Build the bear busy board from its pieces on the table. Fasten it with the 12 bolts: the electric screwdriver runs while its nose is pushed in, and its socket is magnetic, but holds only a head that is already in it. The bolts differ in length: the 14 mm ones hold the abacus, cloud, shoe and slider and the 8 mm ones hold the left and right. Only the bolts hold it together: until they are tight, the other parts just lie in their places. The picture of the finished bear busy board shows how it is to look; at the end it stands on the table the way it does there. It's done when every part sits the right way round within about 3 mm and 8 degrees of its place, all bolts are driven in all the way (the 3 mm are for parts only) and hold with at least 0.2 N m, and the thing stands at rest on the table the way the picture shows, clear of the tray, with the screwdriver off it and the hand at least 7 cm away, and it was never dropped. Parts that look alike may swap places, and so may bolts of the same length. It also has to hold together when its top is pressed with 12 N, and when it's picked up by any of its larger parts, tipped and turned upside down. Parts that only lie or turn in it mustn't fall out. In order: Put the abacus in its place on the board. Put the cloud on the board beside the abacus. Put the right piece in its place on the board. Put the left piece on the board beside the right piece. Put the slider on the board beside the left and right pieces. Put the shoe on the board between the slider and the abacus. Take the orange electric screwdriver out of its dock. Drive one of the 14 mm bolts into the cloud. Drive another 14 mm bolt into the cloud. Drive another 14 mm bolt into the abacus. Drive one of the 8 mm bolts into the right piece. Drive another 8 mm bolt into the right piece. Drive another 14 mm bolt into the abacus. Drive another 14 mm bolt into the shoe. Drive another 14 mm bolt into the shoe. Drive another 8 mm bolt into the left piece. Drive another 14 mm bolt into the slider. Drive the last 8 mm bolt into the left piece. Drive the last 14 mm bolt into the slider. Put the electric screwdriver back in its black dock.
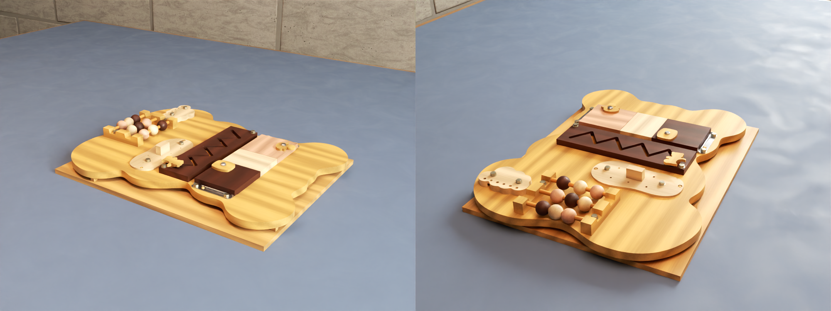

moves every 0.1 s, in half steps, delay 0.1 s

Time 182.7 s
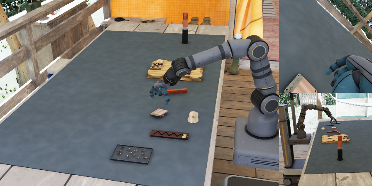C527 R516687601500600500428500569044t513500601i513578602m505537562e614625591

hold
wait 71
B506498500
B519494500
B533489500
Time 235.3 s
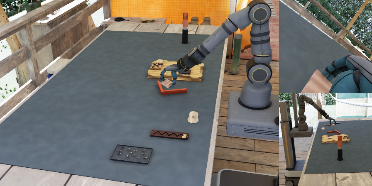C527 R528681637477597507430478568050t512506605i518568606m503569605e619593609

R518480596508488500500
R518482596509486496500t501506500
R514488579508488493500i500497500
R511492553506492493500
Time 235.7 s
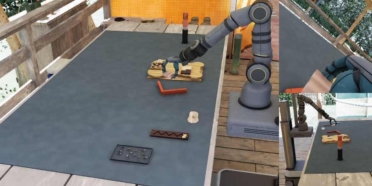C527 R531677654476597510424475560050t513506605i518568606m503569605e622593610

R507496534503494495500t500506500
R506496528503496495500
R505496526503496495500
R503494525503494497500
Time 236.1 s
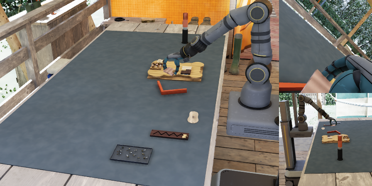C527 R533677661479597511421477557050t513507605i518569606m503569605e621593612

R502494527503494497500
R509496537502492492500
R516498559503490484500
R524498581505486477500e484504535
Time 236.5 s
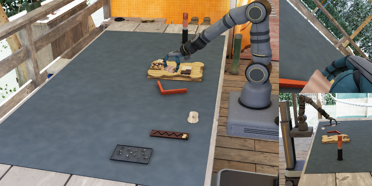C527 R534676667482598512418478553050t513507605i518569606m503569605e620593613

R529498592504484472500
R535500602504482470500
R541500613502480472500
R542504607499482475500
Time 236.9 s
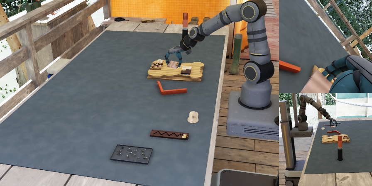C527 R540676682496599513410491544050t513507605i518569606m503569605e617594619

R541510595498484481500
R541514593495486485500
R542516591494486491500
R542520591493488496500
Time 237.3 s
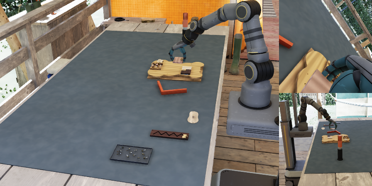C527 R548678700507599511406503534050t513507605i518569606m503569605e614597631

R544524589492490500500
R547530586491492504500
R546534581491494506500
R541538574490494508500
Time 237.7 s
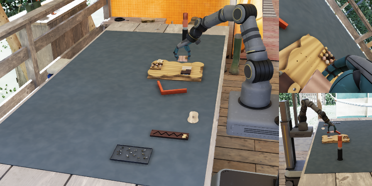C527 R556682715506600506404504528050t513507605i518569606m503569605e615604644

R536538563492496509500
R528538549492496509500
R520536533
R510532521497500503500t499506500
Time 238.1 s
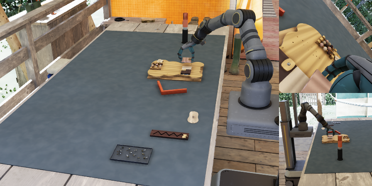C527 R562689726501600500403501524050t513507605i518569606m503569605e618613656

R504526509500500502500
R501520504
R500514500t500506500
hold
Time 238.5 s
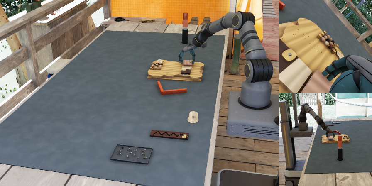C527 R563694728499600499403499524049t512507605i518569606m503569605e619617659

R500502500t501506500
hold
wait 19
R500506498500500502500
R500514498
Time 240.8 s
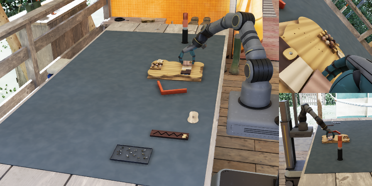C527 R563695728499600499403499524049t512507605i518569606m503569605e619617659

R500516498500498502500
R498512498
hold
R498504498
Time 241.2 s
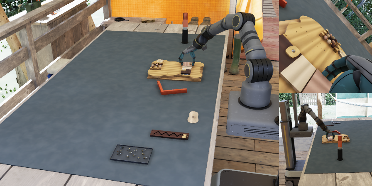C527 R563697728498600499403498524049t512507605i518569606m503569605e619618660

hold
R498502498
hold
hold
hold
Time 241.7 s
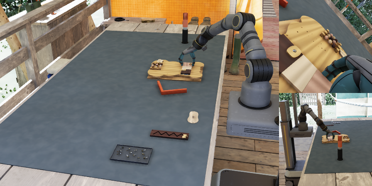C527 R563697727498600499403499523049t512507605i518569606m503569605e619618660

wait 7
Rt501506500
hold
hold
hold
Rt501504500i500498500m500499500
Rt500501500i500499500
Rt500499500i500501500m500501500
R498500500t500498500i500502500m500502500
Rt500498500i500503500m500503500
Rt500498500
Rt500497500i500503500m500503500
R500498500t500496500
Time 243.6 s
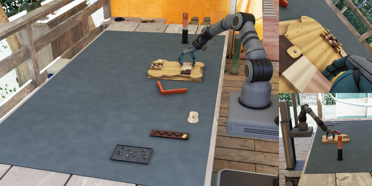C527 R563697727498600499403499523055t512504605i518572606m503572605e619618660

R500494500t500495500i500505500m500505500
R500488500t500497500i500505500m500505500
R502478502t501499500
R506466509
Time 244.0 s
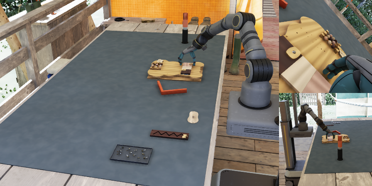C527 R563696727498600499403498524065t512500605i518577606m503577605e619618660

R515456517
R523452527500498500500
R526456530
R520472521
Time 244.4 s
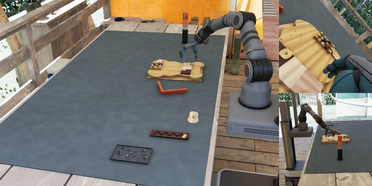C527 R566689731498600499403498523066t513500605i518578606m503578605e620617659

R510488510
hold
hold
hold
hold
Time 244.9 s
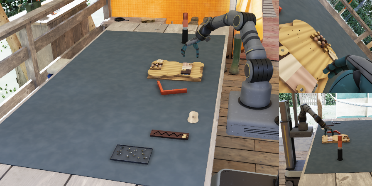C527 R568686733498600499403498523066t513500605i518578606m503578605e620618660

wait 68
Ri499502500m500498500
Rt500497500i498505500m500482495
Rt500493500i496508499m501467481
Rt500491499i496508498m502466466
Rt500493498i497506498m502478464
Rt500496499
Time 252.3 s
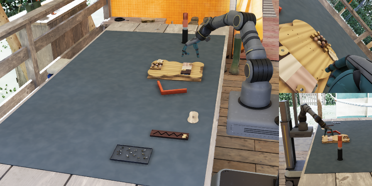C527 R568686733498600499403498523060t513493604i514586605m504545586e620618660

hold
Rm500499497
hold
hold
hold
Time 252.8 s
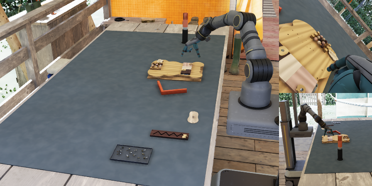C527 R568686733498600499403498523061t513489603i513589604m505537563e620618660

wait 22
R495494487502500492500t500505502i500490500
R484484458503500478500t500509500i499484492
R475472427506500464500t500512496i500484488
R467460407509498457500t500511494i500495493
R466454399513496458500i500498495
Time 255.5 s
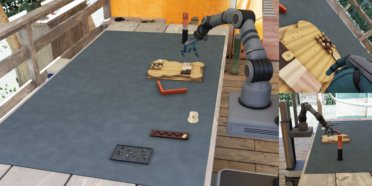C527 R566684727509600500403509523046t512496603i513572597m505537563e617612655

R466454392519492461500t501502493
R465462386521490468500
R464472382524486474500t499498490
R464482380523482480500t499501493
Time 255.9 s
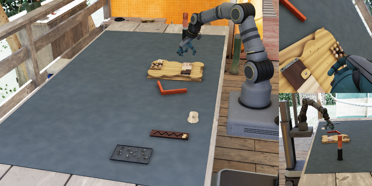C527 R561676708532594512407530521034t513507598i513570593m505537563e611601638

R465486378523478489500t500501500i501497499
R467490378519474496500t500506501i501493498m500500498
R469494379515472505500t500500499i500501500m500500499
R469496379510470510500t500500497m500500501
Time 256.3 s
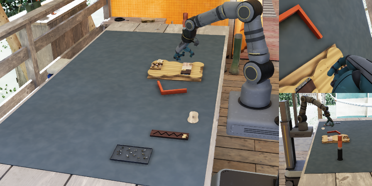C527 R555673686537588530407535514031t513508595i513567591m505537562e615595621

R468498381505466515500m500500501
R468498383500464520500i500501500
R469500387495464523500t500500499
R470502391489466524500
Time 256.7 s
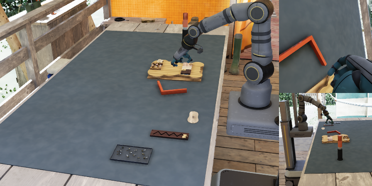C527 R548673665522589541403526496032t513508592i513570592m505537562e622592610

R471504398485466523500
R472504402481466522500
R469504405479464522500
R469504407477464520500
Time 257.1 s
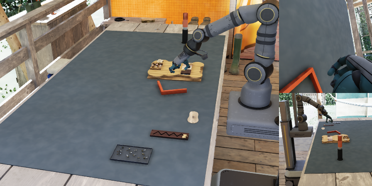C527 R543673645500593537404510474032t513509591i513570592m505537562e629592605

R468508409476464517500
R468510411474464515500
R468510411475464513500
R466510411475462511500
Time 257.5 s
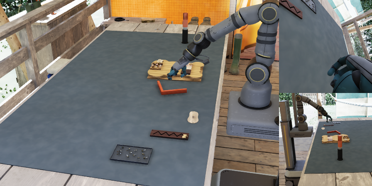C527 R537675628483596522412495453032t513509591i513570592m505537562e629592607

R466512411476460509500
R464514410476460505500
R462516410479458502500
R461518406484458499500
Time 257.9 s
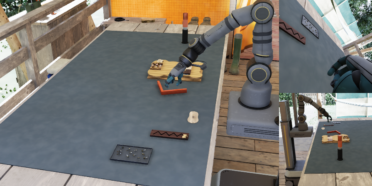C527 R530677611475597502426483435032t513509591i513570592m505537562e621592610

R461522404489456496500
R462526402493458492500
R460534401499458487500
R460542399503460484500e410538501
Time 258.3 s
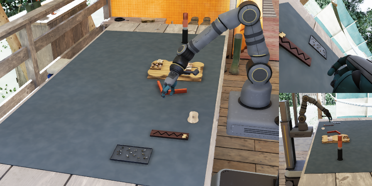C527 R523681593479597489446479419032t513509591i513570592m505537562e608595612

R461548397510462484500
R460548399516466483500
R462544400520468482500
R469536418522474484500
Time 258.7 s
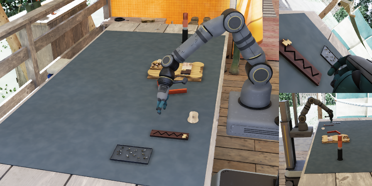C527 R516690574493599491465489407032t513509591i513570592m505537562e591603610

R482520451
hold
R498498500500500500500
R500498502
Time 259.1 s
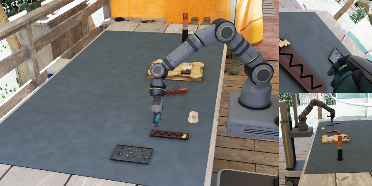C527 R513694564501600500476500403032t513509591i513570592m505537562e583609604

hold
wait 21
R502500500
R514508493
R530520482
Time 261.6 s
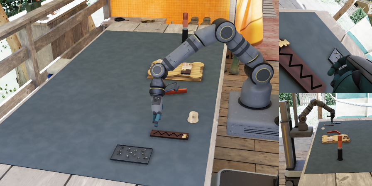C527 R513694564501600500476500403032t513509591i513570592m505537562e582609604

R545528473
R549532472
R542532474
R533530480
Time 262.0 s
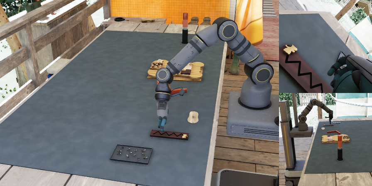C527 R519699559501600500476500403032t513509591i513570592m505537562e584608603

R521526488
R511524496
R504520501
R502516500
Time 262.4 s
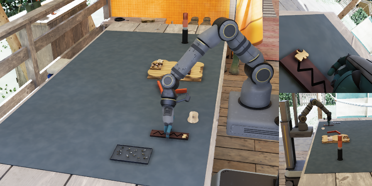C527 R524704557501600500476500403032t513509591i513570592m505537562e584608603

hold
hold
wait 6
R500504502t500503500i500496500
R500502502t501505499i501495500
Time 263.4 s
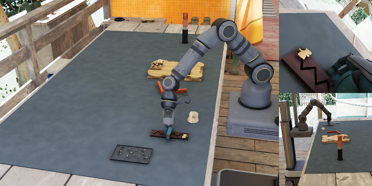C527 R524706557501600500476500403032t513509591i513570592m505537562e583609603

R500500502
Ri501495500
Rt500505500i500495500
R500498502t499500500i500499500
Rt500502500i500498499m500500499
